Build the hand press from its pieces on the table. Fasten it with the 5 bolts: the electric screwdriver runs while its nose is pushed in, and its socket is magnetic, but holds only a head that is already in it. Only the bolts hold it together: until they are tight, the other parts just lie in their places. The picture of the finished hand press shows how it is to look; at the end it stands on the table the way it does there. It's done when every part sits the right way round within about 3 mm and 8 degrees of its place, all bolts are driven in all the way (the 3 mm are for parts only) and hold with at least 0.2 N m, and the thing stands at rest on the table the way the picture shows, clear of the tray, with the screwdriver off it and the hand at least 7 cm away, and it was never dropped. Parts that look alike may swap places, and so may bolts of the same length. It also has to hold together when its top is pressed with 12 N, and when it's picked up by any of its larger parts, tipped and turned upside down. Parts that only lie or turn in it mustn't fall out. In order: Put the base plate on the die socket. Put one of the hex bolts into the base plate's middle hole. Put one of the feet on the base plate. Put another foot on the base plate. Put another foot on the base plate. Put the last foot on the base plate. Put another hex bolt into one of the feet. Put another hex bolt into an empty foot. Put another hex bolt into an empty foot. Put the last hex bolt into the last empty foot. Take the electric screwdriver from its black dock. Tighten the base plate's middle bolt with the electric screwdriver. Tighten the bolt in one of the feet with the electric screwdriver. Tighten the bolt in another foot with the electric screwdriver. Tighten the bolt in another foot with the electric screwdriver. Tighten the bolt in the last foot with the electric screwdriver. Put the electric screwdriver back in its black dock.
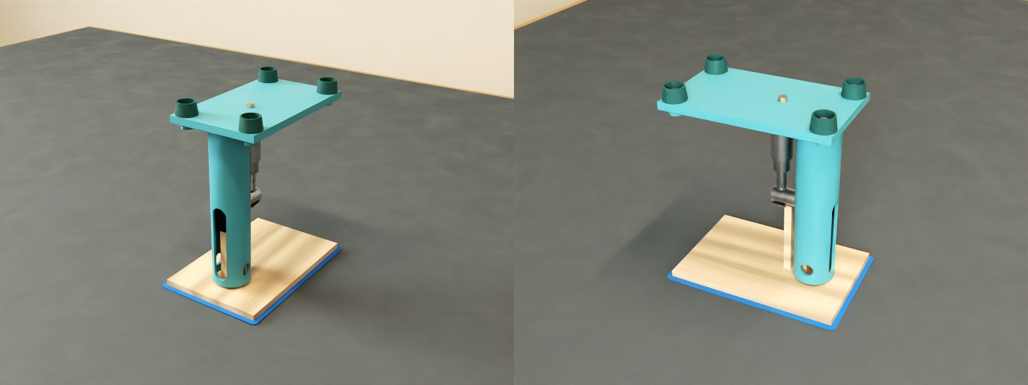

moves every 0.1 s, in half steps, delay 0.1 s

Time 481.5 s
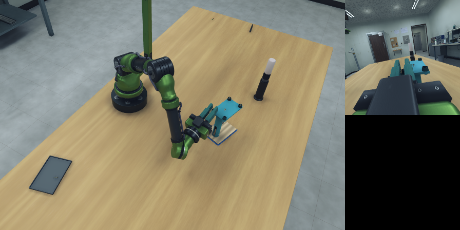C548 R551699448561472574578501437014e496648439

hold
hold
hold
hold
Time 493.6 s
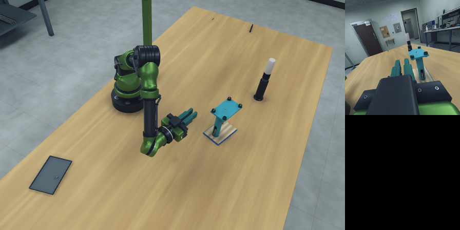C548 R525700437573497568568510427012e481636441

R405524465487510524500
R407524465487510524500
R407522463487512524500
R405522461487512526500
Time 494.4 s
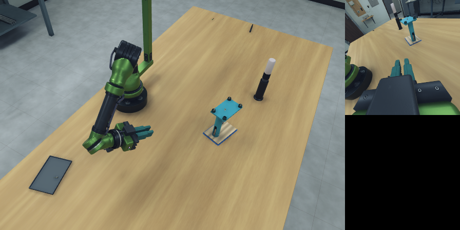C548 R483710420578537550548516414012e468635438

R405526463487512524500e472510487
R405524463487512526500e480516484
R403524461487512526500e489526479
R402526459487512524500e495536472
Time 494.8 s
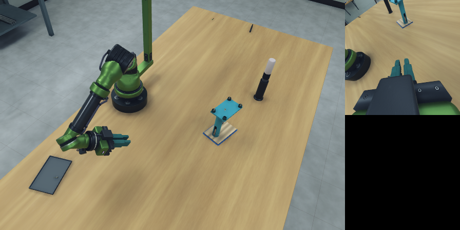C548 R462715412574555539537515408012e463639434

R402524459487512524500
R403522461487512524500e490542471
R403522461487512526500
R404522459485512526500e484548472
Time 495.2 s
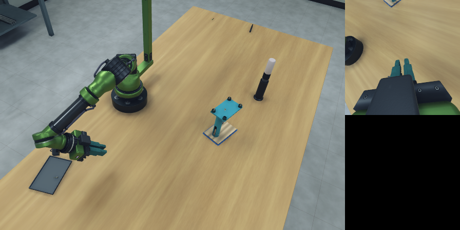C548 R440720403565571527526512404012e460648428

R402522459485514524500e481556472
R402522459487514524500
R404522459487512524500
R411524460487512524500e471562479
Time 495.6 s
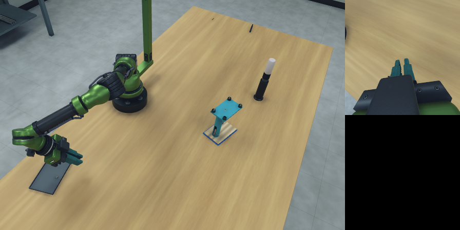C548 R419725395553584514515506401012e454659423

R429530466488510520500
R450536474492506513500
R472534485495504507500
R491526495
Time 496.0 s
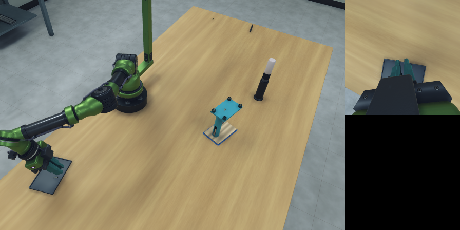C548 R405732389543590505509501400012e449670420

R500514500
hold
hold
hold
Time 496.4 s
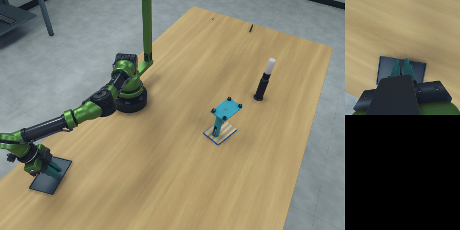C548 R405734389542591504509500400012e449671420

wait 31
R500502500
R502508498
R502514498
R502518500
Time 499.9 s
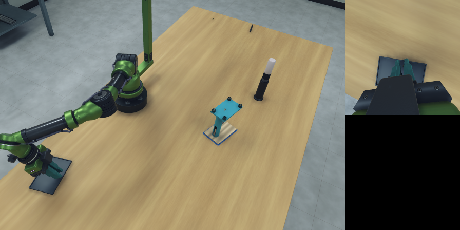C548 R405736388542590504509501400012e449672420

R502518500
R502516500
R500510500
R500504500
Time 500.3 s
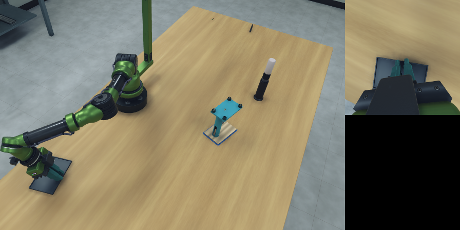C548 R405739388542590504509501400012e450674419

hold
R500502500500500500488
hold
hold
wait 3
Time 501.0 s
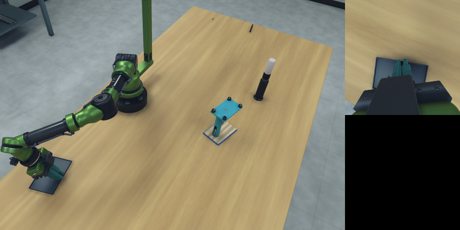C548 R405739388542590504509500400006e450674419

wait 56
R500500500
R502494500
R504484502
R521472506502498496500
R540466511505496489500
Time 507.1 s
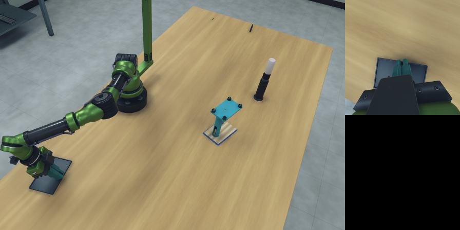C548 R407736389543590505509501400006e451671420

R563466519506494485500
R582470526508492481500
R594474529509490477500
R598474530511490474500
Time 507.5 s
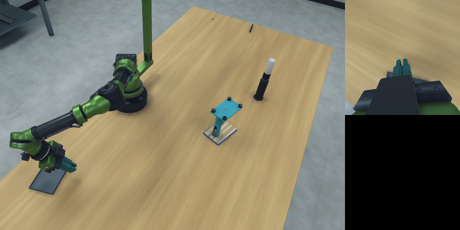C548 R423729394554583512515504401006e459662422

R601472532511490474500
R601472534511490476500
R599472534511490476500
R599472534511490474500
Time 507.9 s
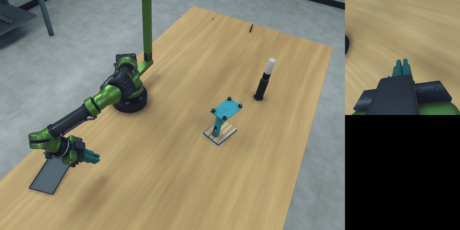C548 R442724400565573521522508403006e466655425

R599474532511490474500
R600476530511490474500
R598476528511490474500
R596474529511490474500
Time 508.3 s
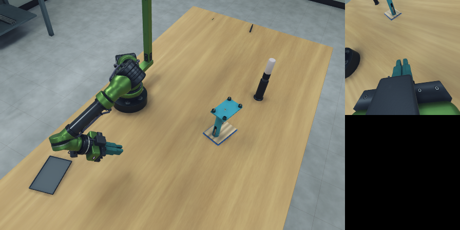C548 R466718408577556532531511406006e474646431

R596472529511490476500
R598472530509490477500
R599470532509490475500
R599470532511492474500
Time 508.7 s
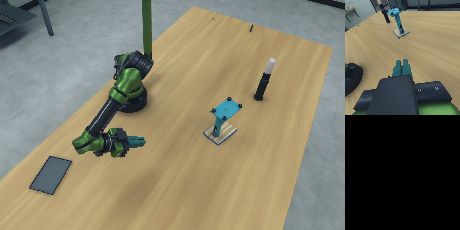C548 R488712415582539541540512409006e480641436

R598470530511492476500e519482522
R596472529509490477500
R594474527509490475500
R594474529509492475500
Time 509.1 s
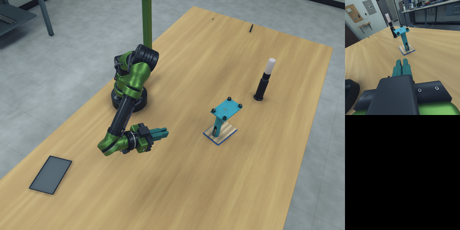C548 R509706421584520550549510413006e485638441

R596474529509492477500e518496512
R594474529509490477500
R592472527509492477500
R590472529511492476500
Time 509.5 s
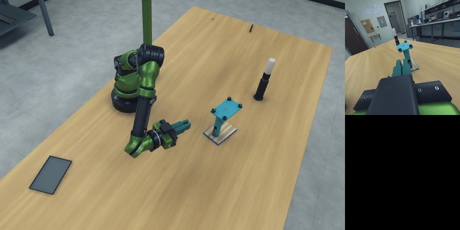C548 R529700428583501556556507417006e490638443

R592470531511492476500e521508506
R594470529509492477500
R594470527509492477500
R590474525509492477500
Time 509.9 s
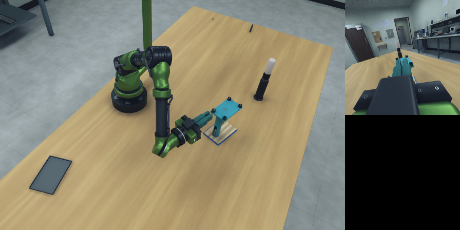C548 R550693434577482561563503422006e496641445

R569494520508494483500e526528495
R546522513505496489500
R523532505
R506528503500500498500
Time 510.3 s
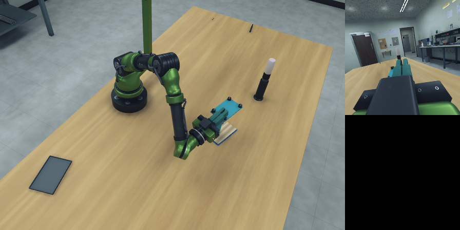C548 R561696438573473563566500424006e501648443

R500516500
hold
hold
hold
hold
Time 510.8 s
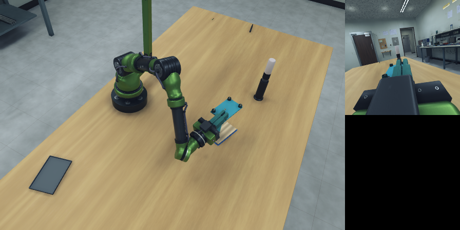C548 R561698438573472563565500424006e502649442

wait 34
R500500500502500500500
R500502498508500501500
R500504496514500500500
hold
hold
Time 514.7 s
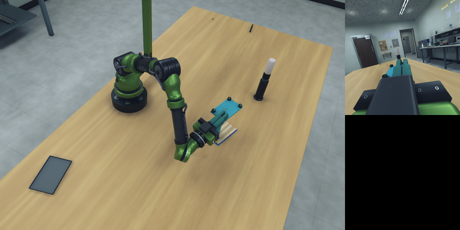C548 R561698437573469561565505424006e501651441

hold
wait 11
R500504500
R500506500
hold
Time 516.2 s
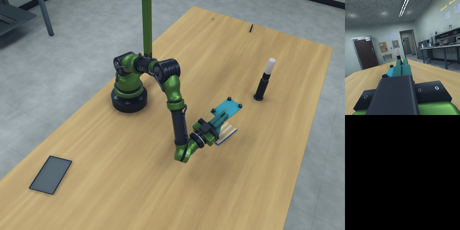C548 R561698437573468561565505424006e501652441

hold
hold
R500502500
hold
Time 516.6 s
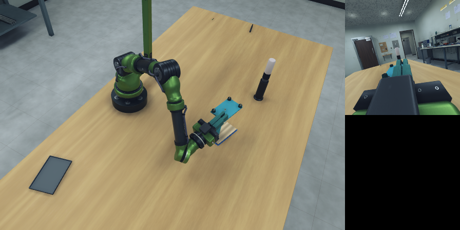C548 R561699437573468561565505424006e502652441

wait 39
R500500500500500500515
R500500500500500500508
hold
hold
hold
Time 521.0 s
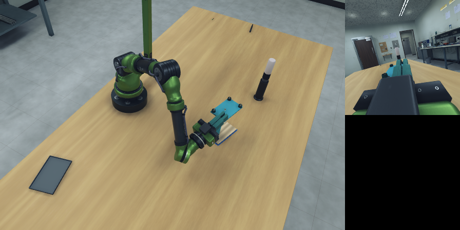C548 R561699437573468561565505424010e502652441

hold
hold
hold
hold
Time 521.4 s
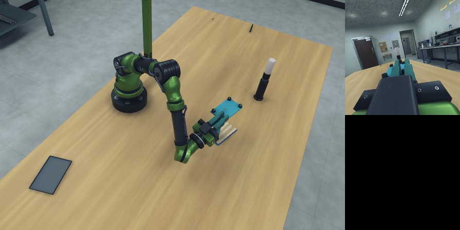C548 R561699437573468561565505424014e502652441

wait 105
R500496500
R500488500
R500476504498498498540
R501464512491494493540
R503462522482492488540
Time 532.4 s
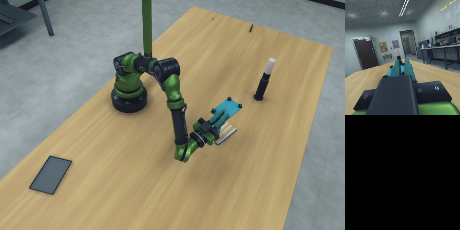C548 R561695438572469562566503425014e501648442

R503468528476490483540
R504474532474486481540
R504478532472484481500
R504480532470486482500
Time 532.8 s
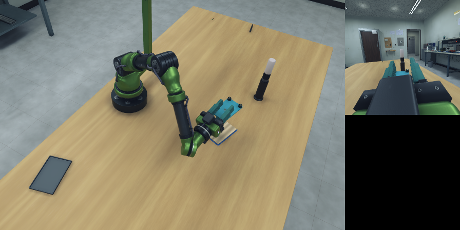C548 R562688444562472574572481433056e499644444

R504480532469486480500
R504480532471486479500
R504480530472486481500
R504480530472484481500
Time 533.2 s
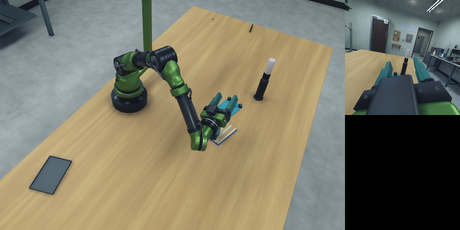C548 R562684451550481585573457447060e498641447

R504480530471484479500
R504482530471486479500
R506482530472486481500
R508484529472484481500
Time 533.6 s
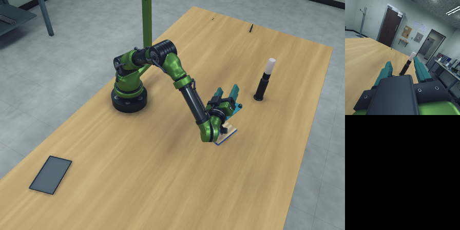C548 R563680457538494592570436467060e498637450

R507484527473484479500
R505486526475484477500
R505486526475482477500
R507488523475482479500
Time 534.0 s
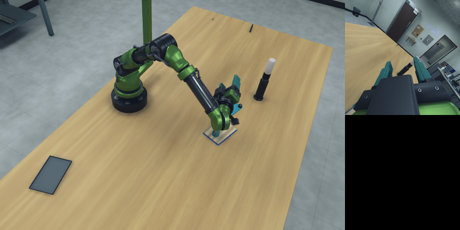C548 R564677463526508596561421490060e498635453

R509490521477482479500
R508490519477480477500
R508490519477480477500
R508492517479480476500
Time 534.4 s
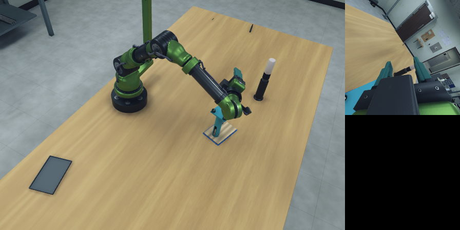C548 R566674467514522597546412513060e499634455

R508494515479480476500
R508496515479480478500
R510496515479478478500
R510496515481478476500
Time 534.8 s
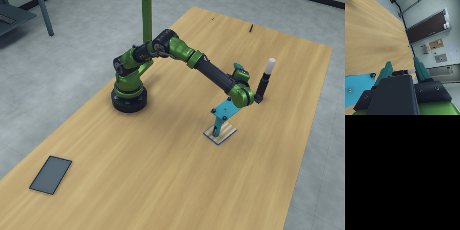C548 R568673471504535593526409533060e501634457

R510496513481478476500
R509498511481476478500
R512498513483476478500
R511498511483476476500
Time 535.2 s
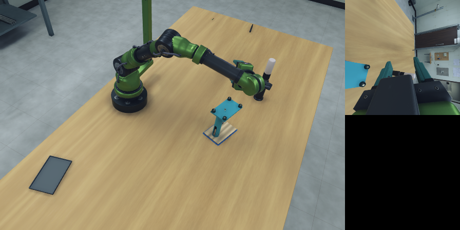C548 R570673473495548587503413548060e504636458

R511500509483476476500
R513500508483474478500
R513502506483474478500
R513502506483474478500
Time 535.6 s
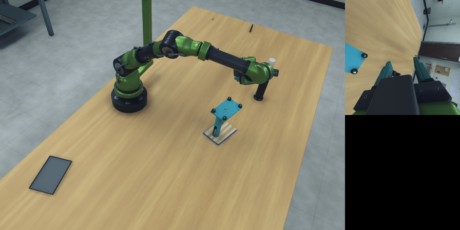C548 R573672475489560579478421557060e507638460

R513502506485474478500
R513504506485474478500
R513502506485474478500
R515502504483474478500
